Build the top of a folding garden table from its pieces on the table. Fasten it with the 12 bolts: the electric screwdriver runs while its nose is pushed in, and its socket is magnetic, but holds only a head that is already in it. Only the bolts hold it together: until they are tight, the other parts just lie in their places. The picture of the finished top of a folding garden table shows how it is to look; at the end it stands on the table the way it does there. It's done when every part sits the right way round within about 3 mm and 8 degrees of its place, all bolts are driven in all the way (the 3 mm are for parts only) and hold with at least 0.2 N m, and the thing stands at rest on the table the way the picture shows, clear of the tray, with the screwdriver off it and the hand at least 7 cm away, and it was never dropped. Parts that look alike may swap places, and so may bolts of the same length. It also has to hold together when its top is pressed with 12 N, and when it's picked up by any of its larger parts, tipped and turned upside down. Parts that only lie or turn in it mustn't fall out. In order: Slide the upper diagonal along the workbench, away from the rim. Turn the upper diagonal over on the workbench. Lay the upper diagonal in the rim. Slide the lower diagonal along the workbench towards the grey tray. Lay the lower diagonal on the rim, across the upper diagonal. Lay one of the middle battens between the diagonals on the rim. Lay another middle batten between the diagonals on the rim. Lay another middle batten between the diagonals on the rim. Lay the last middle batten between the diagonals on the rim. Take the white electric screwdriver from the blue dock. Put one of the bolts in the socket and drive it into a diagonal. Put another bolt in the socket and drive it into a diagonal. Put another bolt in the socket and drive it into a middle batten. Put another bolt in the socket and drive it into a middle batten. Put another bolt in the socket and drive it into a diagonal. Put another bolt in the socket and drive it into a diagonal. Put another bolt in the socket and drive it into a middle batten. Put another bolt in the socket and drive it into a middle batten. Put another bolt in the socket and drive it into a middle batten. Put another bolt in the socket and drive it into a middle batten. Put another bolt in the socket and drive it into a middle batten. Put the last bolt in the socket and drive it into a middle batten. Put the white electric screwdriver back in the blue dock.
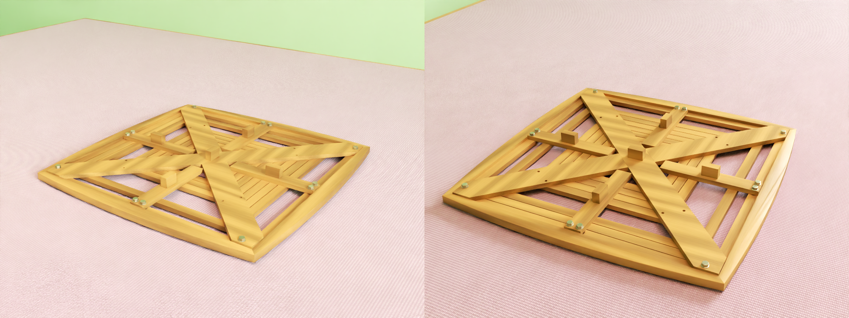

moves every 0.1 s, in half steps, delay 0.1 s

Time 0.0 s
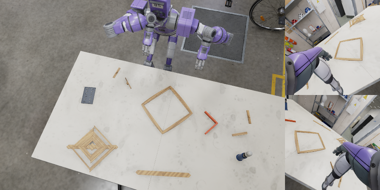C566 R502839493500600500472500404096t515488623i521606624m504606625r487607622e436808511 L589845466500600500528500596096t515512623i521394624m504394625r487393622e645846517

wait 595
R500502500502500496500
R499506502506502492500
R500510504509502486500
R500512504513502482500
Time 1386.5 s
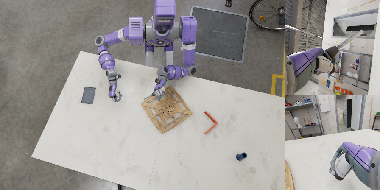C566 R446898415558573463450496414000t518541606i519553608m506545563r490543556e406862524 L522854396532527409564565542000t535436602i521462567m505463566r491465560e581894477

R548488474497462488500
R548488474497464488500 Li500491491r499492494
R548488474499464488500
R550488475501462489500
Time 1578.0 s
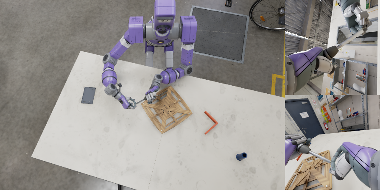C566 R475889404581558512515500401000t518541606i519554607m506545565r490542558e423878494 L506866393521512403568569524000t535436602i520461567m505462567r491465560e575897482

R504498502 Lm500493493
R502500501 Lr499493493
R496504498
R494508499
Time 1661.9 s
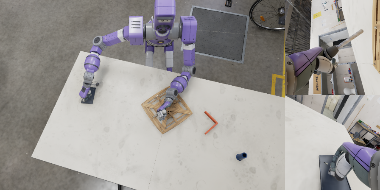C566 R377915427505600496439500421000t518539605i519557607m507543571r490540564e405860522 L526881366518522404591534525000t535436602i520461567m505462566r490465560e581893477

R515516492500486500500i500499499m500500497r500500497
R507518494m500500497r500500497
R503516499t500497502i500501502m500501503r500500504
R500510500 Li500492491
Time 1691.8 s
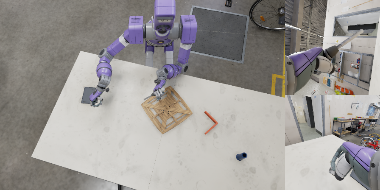C566 R405885397515585450407494463000t518540605i519553607m507545562r490543555e415872501 L522854395533526409562566542000t535436602i520461567m506462566r490465560e568900489

R543486479487462494500 L499500502
R553498496490462493500
R561504507491462491500
R567510512491462491500
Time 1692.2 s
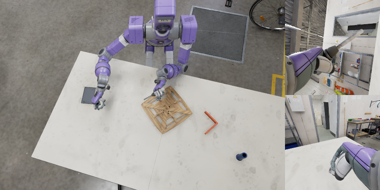C566 R416882393532581450421494440000t518540605i519553607m507545562r490543555e414871504 L522854395533526409562566542000t535436602i520461567m505462566r490465560e568900489

R567512512491464491500
R566512511494464490500
R565512509494462488500
R565512509494462488500
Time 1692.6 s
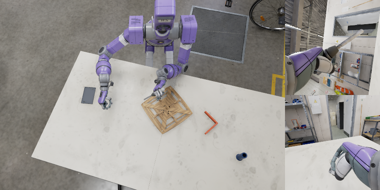C566 R430884396549576457439495421000t518540605i519553607m507545562r490543555e414873508 L522854396533526409562566542000t535436602i520461567m505462566r490465560e568900489

R564512510496462489500
R564512510496462489500
R562510510497462488500 Li501492491
R563512508499464488500
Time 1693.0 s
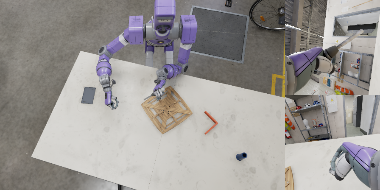C566 R443886398563571468459496409000t518540605i519553607m507545562r490543555e414873508 L522854396533526409562566542000t535436602i520461567m505462566r490465560e568900489

R565512509499462488500i501496498
R565512507499462488500
R565510507502462487500
R565510507503462488500
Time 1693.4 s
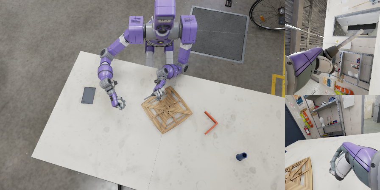C566 R458889400576564489488497401000t518540605i519553607m507545562r490543555e419877501 L522854396533526409562566542000t535436602i520461567m505462566r490465560e568900489

R563512508502464490500 Lm501493493
R558512508502470490500i500497498
R546508506503476493500 Lr499492494
R527504504502486496500
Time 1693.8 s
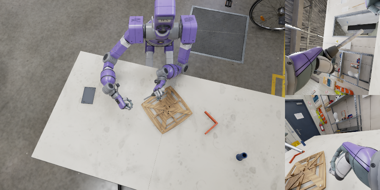C566 R471891403581558509511499401000t518540605i519553607m507545562r490543555e425879494 L522854395533526409562566542000t535436602i520461567m506462566r490465560e568900489

hold
hold
R498500499500500500500 Lm500492493
hold
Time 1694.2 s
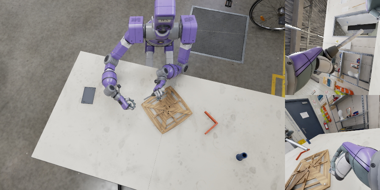C566 R474891403581557513516500401000t518540605i519553607m507545562r490543555e425880493 L522854396533526409562566542000t535436602i520461567m506462566r490465560e568900489

Lm499492493
hold
hold
Lm500492494
hold
hold
hold
hold
hold
Lr500492494
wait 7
Lm500493493
L498500499500502500500r499492494e510498494
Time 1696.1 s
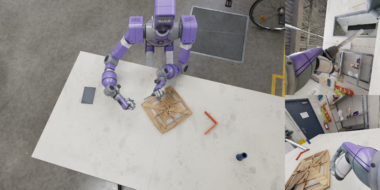C566 R473891403581557513516500401000t518540605i519553607m507545562r490543555e425880493 L522854395533526409562566542000t535436602i520461567m505462566r491465560e568900489

Rt501504498 L491500500495508497500e531496486
L485502499487514494500e552492480
L479502497479520492500e561490478
L474504494477524493500e560488482
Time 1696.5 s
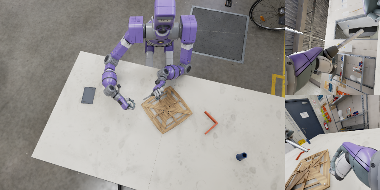C566 R473891403581557513516500401000t518540605i519553607m507545562r490543555e425880493 L519854395526516405568567530000t535436602i520461567m505462566r491465560e576899485

L471506495474528494500
L473504496473528496500e535494497
L474506494473528496500e526496497
L475504492475526497500e517494493
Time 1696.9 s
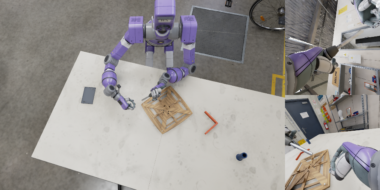C566 R473891403581557513516500401000t518540605i519553607m507545562r490543555e425880493 L512854394507496400574567503000t535436602i520461567m505462566r491465560e584898484

L475508492477526498500e518488484
L474510494478524500500
L472514493481522502500m500492494
L469516494484518501500
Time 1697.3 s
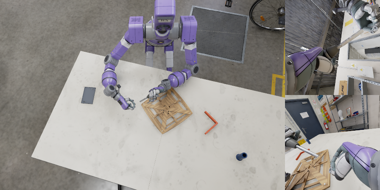C566 R473891403581557513516500401000t518540605i519553607m507545562r490543555e425880493 L506856393490480403573565479000t535436602i520461567m505462566r491465560e589893478

L469518496490512502500
L470520497
L479516499
L491506500503500499500
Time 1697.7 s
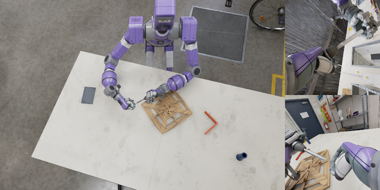C566 R473891403581557513516500401000t518540605i519553607m507545562r490543555e425880493 L500860392485475404571565472000t535436602i520461567m505462566r491465560e588889472

hold
hold
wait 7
L500498500500500500500
hold
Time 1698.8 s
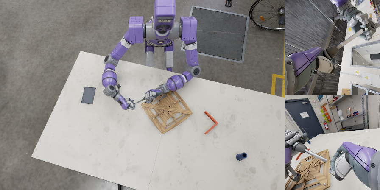C566 R473891403581557513516500401000t518540605i519553607m507545562r490543555e425880493 L500860392485475404571564472000t535436602i520461567m505462566r491465560e588889473

hold
Lr499493493
hold
hold
hold
L500500500
hold
hold
hold
Lr499492494
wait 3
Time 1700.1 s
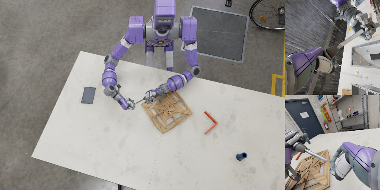C566 R473891403581557513516500401000t518540605i519553607m507545562r490543555e425880493 L500860392485475404571564472000t535436602i520461567m505462566r490465560e588889473

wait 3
R502498501
R505496503i500498499m500500501r500500501
R507492503t501503499
R509490504
R507490503m500500501
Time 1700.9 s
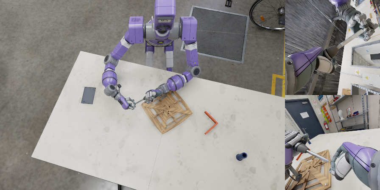C566 R475890403581557513516500401000t518541606i519553607m507545563r490543556e425880493 L500860392485475404571564472000t535436602i520461567m505462566r490465560e588889473

R505494503r500500501
R503496499m500500501
R502498496r500499501
R501500498 Lr500492494
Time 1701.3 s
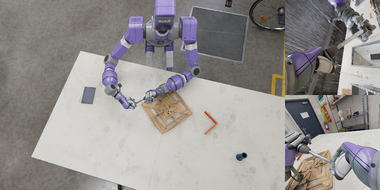C566 R475889404581557513516500401000t518540606i519553607m507545564r490543557e425879493 L500860392485475404571564472000t535436602i520461567m505462566r490465560e588889473

R501500503m500500501
Lm500493493
R500498504 L500500500
R500498504
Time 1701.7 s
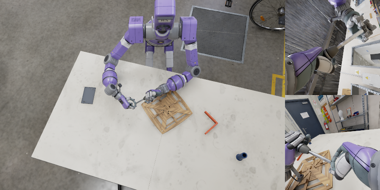C566 R475889404581557513516500401000t518541606i519553607m507545565r490542558e425880494 L500860392485475404571564472000t535436602i520461567m505463566r491465560e588889473

hold
R500496500
R499496497
R500498496
